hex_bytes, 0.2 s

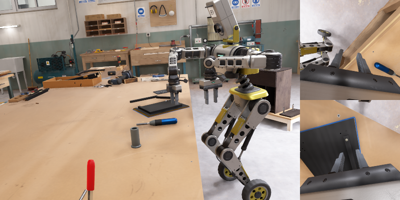R 122 476 1665, 0 100 0, 48 0 -88, 36. L 295 399 1365, 1 100 0, -94 1 -34, 42. Base. Camera 521, -2 26 97, 100 8 0

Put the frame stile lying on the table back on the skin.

80978E6D583A7F5800A038008008008008008009EE800800800
